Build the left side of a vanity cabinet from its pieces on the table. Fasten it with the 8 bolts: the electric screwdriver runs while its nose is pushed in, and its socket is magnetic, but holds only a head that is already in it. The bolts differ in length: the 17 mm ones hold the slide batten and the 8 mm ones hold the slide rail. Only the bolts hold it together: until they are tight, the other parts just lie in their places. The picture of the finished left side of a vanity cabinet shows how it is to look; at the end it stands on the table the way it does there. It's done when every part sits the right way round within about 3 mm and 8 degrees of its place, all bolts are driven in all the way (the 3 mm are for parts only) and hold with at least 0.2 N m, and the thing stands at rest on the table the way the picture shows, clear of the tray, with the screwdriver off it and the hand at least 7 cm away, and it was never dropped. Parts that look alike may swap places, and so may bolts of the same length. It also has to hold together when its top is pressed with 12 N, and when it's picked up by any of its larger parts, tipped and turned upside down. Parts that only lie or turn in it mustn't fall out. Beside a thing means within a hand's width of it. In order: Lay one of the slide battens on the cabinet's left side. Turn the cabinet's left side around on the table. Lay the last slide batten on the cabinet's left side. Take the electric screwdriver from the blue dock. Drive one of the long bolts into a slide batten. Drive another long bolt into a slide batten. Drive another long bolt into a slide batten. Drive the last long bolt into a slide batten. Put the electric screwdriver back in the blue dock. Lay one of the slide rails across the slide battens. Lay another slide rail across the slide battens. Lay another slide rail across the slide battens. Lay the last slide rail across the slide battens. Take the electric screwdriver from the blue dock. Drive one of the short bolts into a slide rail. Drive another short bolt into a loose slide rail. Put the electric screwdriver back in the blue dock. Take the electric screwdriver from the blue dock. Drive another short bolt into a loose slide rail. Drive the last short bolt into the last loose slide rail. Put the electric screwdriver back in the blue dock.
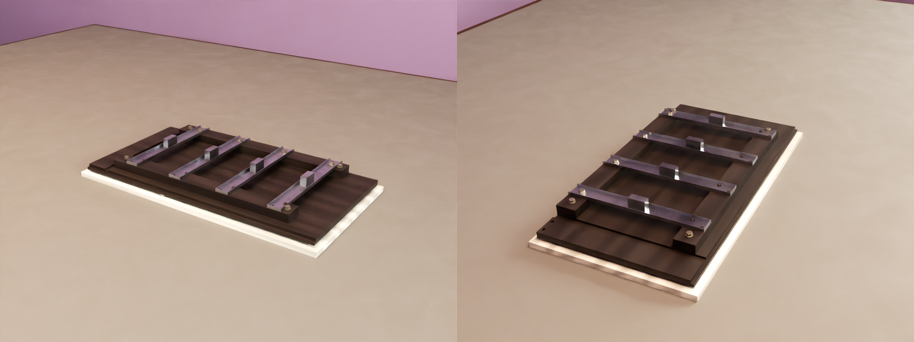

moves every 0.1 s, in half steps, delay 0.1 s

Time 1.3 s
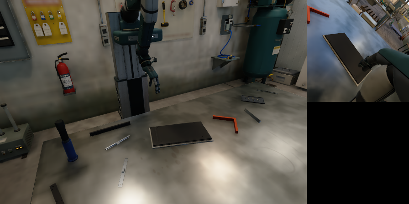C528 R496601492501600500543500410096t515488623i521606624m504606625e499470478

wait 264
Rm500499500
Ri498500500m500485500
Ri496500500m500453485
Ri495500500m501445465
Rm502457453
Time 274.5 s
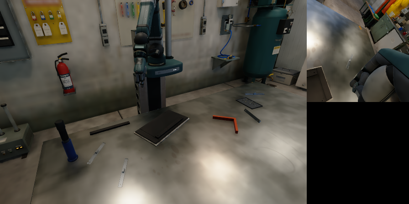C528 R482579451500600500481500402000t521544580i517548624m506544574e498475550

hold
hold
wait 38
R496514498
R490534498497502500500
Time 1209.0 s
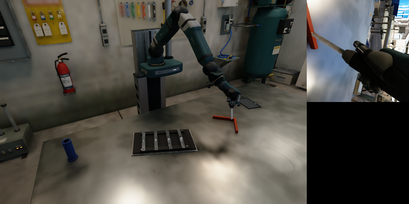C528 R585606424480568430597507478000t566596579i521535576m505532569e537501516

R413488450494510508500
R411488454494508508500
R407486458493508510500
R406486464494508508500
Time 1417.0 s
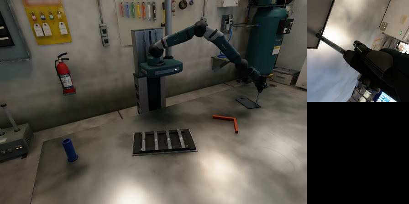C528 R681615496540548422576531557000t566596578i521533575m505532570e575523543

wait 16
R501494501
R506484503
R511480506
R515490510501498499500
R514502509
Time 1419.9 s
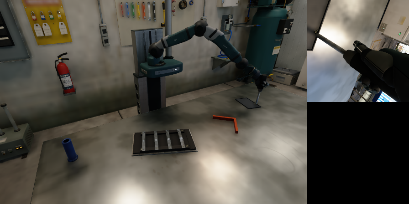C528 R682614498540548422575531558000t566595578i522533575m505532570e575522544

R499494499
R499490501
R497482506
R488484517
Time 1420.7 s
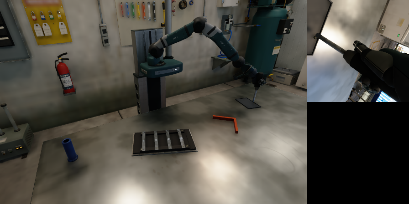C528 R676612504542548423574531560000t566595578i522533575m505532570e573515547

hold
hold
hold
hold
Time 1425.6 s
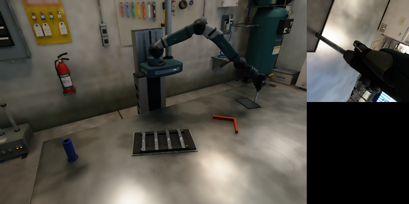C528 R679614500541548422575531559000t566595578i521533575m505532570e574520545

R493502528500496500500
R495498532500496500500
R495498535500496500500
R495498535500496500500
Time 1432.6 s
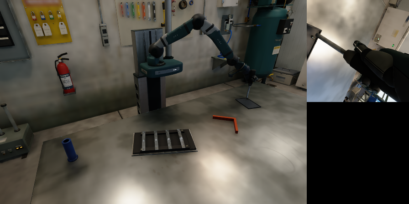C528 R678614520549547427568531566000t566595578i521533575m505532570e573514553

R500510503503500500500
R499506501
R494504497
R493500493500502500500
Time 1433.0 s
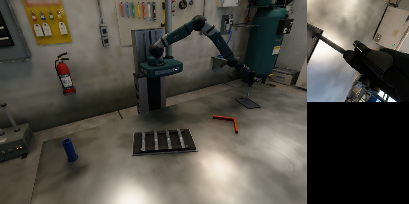C528 R677615520549548427569531566000t566595578i521533575m505532570e574515553

R490498490
R492498488
R495498488501502501500
R499496490
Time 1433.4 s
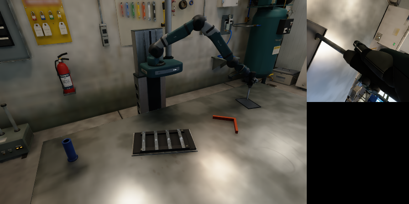C528 R676615517548547426570531565000t566595578i521533575m505532570e574514552

R499496493
R499498496
R499498496501502499500
R499498496
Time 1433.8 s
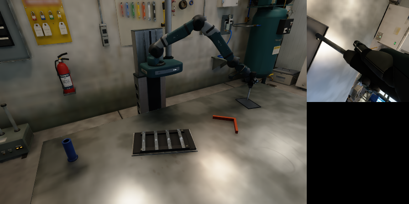C528 R676615516547547426570531564000t566595578i521533575m505532570e573514551

hold
R499494501
R499488501
R498482504
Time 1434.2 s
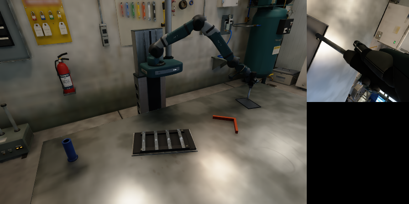C528 R675614516547547426571531564000t566595578i521533575m505532570e573514551

R493484510501498501500
R487486515
R482494519
R482498519500498500500
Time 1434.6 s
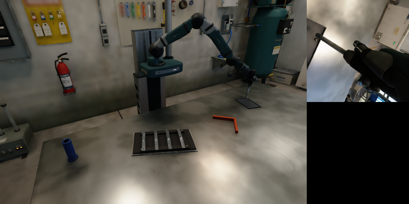C528 R673612518548548426570531565000t566595578i521533575m505532570e571511552

R490500512
R497498506
R499500501501500501500
hold
hold
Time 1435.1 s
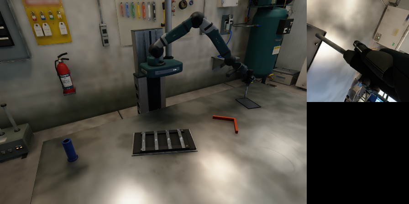C528 R672612520548548426569531565000t566595578i521533575m505532570e571510553

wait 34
R503498500
R512498489
R521500478500502500500
R525502474501504501500
R521504478
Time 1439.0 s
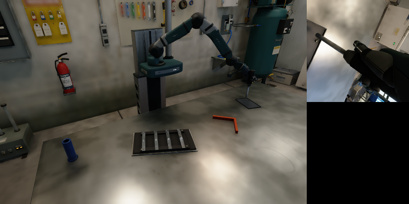C528 R675612516547547426570531564000t566595578i521533575m505532570e572513551

R512506486
R504508496501500499500
R500508500501500499500
R500506503
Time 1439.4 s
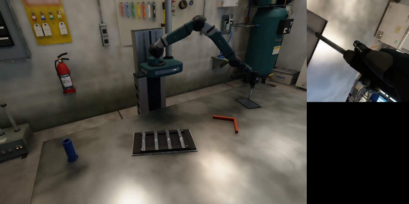C528 R677614513546548425571531563000t566595578i521533575m505532570e574515550

R498502513500498500500
R495502521500496500500
R493500528500496500500
R490500531501496501500
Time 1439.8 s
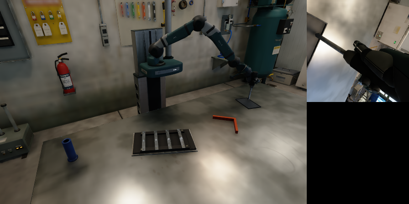C528 R677614516547548426570531564000t566595578i521533575m505532570e574514552

R492498527500496500500
R492496521
R495496515500498500500
R497496511
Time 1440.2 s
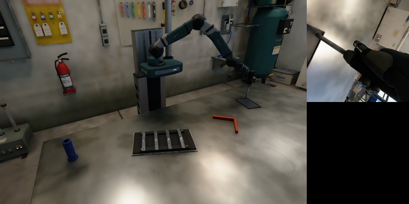C528 R675614521549548427568531566000t566595578i521533575m505532570e573513553

R498498510
R498498510
R498496507500500500500
R497492506
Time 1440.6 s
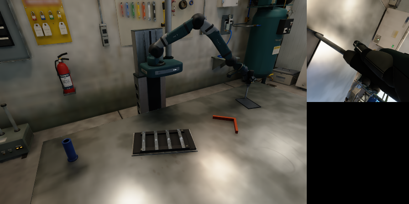C528 R675614523550548427568531567000t566595578i521533575m505532570e573512554

R491486508501500501500
R485484514501498501500
R478490520
R472498523501498499500
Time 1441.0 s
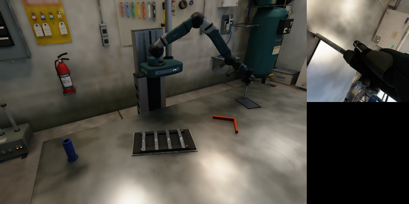C528 R672612526550548428567531568000t566595578i521533575m505532570e571509555

R480500516
hold
hold
hold
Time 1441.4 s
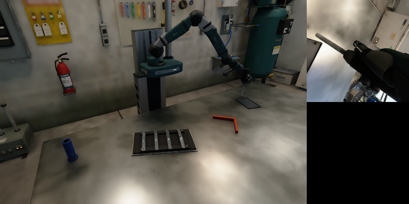C528 R670612527551548428567530568000t566595578i521533575m505532570e570507556

hold
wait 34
R500498497504502502500
R498498483513510502500
R494500462523522504500
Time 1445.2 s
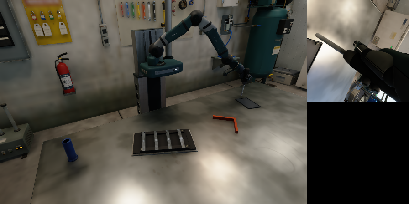C528 R669612525547552429570527566000t566595578i521533575m505532570e570507555

R489504442534534504500
R484510433541542503500
R477514431544548500500
R468514434545550499500
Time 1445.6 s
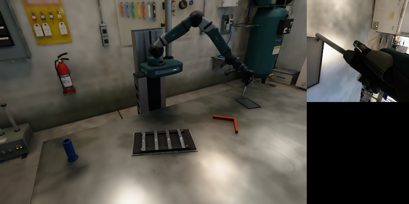C528 R665616511525572436588511547000t566595578i521533575m505532570e569509549

R464518441544550500500
R461522446542550499500
R456528456542550499500
R452534469541550497500
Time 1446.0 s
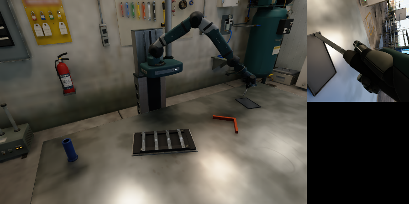C528 R657621502508588452598501518000t566595578i521533575m505532570e567510543

R448540483543552496500
R448546494543552496500
R449548504541552497500
R451550512541552497500
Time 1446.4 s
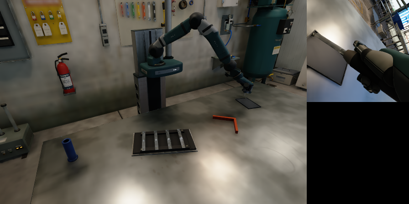C528 R646631502498598480598498481000t566595578i521533575m505532570e567511539

R453548520541552497500
R455546525538552497500
R459540533537550498500
R465534536534546498500
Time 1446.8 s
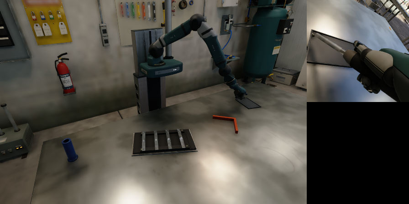C528 R636642509499599513582508443000t566595578i521533575m505532570e567513537

R473524530524534499500
R484514521516522499500
R493504510508512500500
hold
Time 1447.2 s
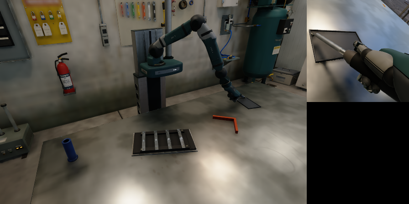C528 R633645513502597523573515433000t566595578i521533575m505532570e568514537

hold
R500498500
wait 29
R499500501
R497504500501502499500
R497508500
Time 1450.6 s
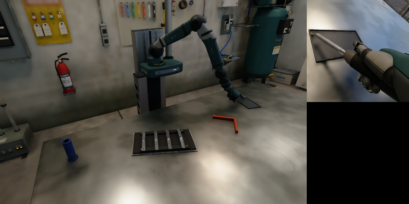C528 R633645513501597523573515433000t566595578i521533575m505532570e568514537

R500508500
R501508501
R501508501
hold
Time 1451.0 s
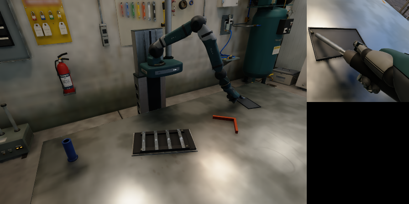C528 R633647514502597523572515433000t566595578i521533575m505532570e569516537

R500502500
R501502501
hold
R500502500
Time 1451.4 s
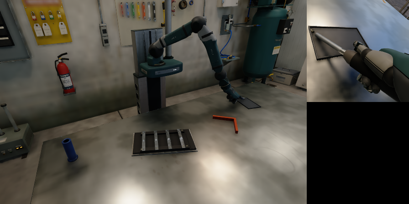C528 R633648514502597523572515433000t566596578i521533575m505532570e570516537

hold
hold
hold
hold
hold
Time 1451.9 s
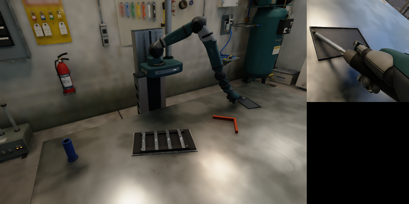C528 R633648514503597524572514432000t566596578i521533575m505532570e570517537

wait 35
R497500497
R500500497499498501500
R504500496
R506500495
R504500496
R503498497
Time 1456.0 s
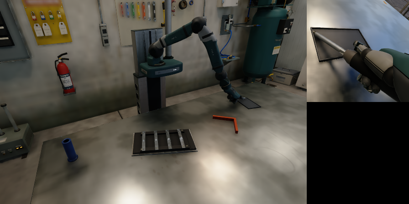C528 R635648515503597523573514433000t566596578i521533575m505532570e570517538

R503498497499498501500
R503498497
R504500499
R504500499
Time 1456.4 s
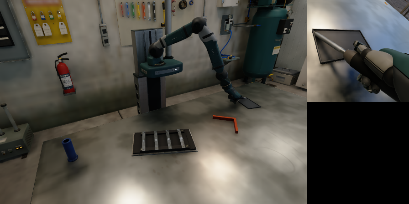C528 R636648515502597523573514434000t566596578i521533575m505532570e571518538

R503500500500498503500
R504500499
R504500499499496501500
R503500497494494497500
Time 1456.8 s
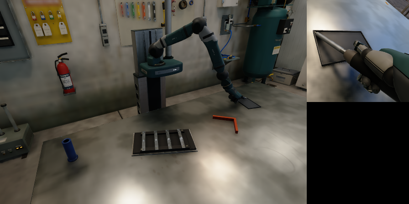C528 R637648515502597524574514434000t566596577i521533574m505532570e571518538

R503502494490492493500
R506504489485488490500
R508504485482484487500
R506504486478484485500
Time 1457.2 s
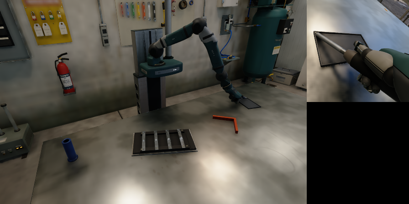C528 R639649513508598515579503438000t566596577i521533574m505532570e571519538

R505504487478486485500
R505504487478486485500
R508502488478486485500
R507500490477488484500
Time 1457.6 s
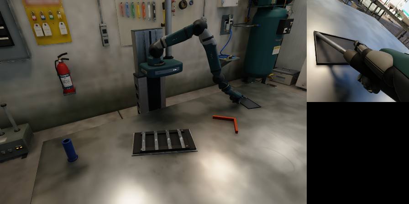C528 R641649511519598502583485447000t566596577i522533574m505532570e572522537

R507500490477488484500
R507496490476488486500
R506494492476488486500
R506494495475490485500
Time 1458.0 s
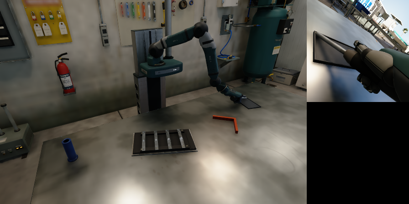C528 R643649508530594488584467457000t566596577i522533575m505532570e574525536

R506496495475490485500
R504494496476490486500
R504494499478492488500
R501496499483494491500
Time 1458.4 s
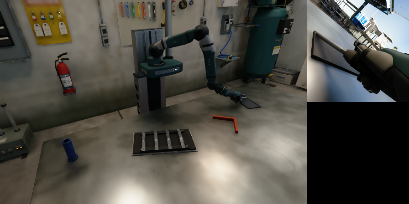C528 R644647507541588475582452469000t566596577i522533574m505532570e575529535

hold
hold
hold
R494498500499500501500
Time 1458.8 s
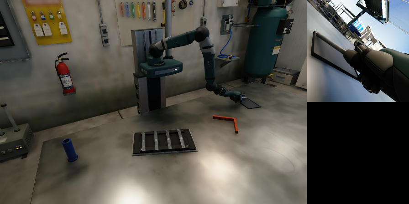C528 R644647506544586473581449471000t566596577i522533574m505532570e576531535

R487498498
R485498495
R485500498503502503500
R486504500512504510500
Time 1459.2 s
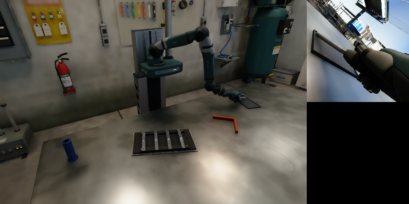C528 R641647506542587474581451469000t566596577i522533574m505532570e575530535

R487506501522508515500
R486506502526510519500
R487506504528512521500
R487502507529512522500
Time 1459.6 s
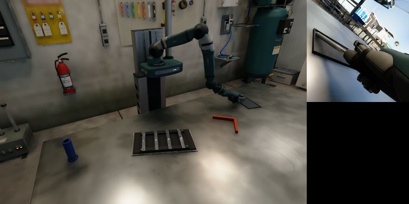C528 R639649507531594487583466457000t566596577i522533574m505532570e573525535

R486500508527512524500
R483500508526512522500
R483500508522512521500
R487500504512508513500
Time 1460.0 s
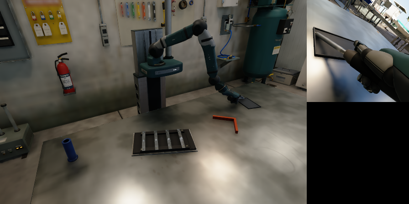C528 R635649510517598503582488444000t566596577i522533574m505532570e571520536

hold
R497500497500500503500
hold
hold
hold
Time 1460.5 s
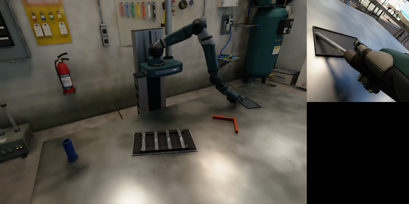C528 R635649511515599506581490443000t566596577i522533574m505532570e571519536

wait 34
R503486492493492504500
R512470483481482506500
R525450474470470509500
R536434472463462510500
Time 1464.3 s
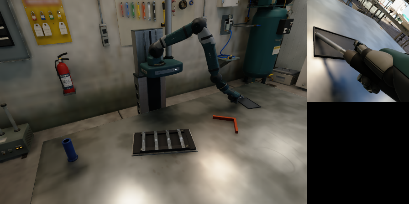C528 R636646508512599499586488451000t566596577i522533575m505532570e569516536

R545424475459456511500i500501495
R546420482456454511500
R547418486457454510500
R547418492457456510500
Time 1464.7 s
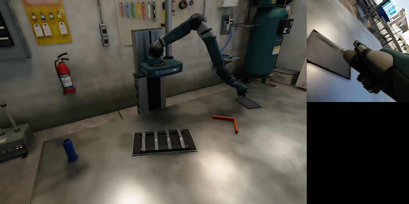C528 R646628501509594469598487489000t566596578i521533574m505532570e566509539

R529432473463466510500
R503452442471482507500
R477472423483496505500
R462482418489506502500
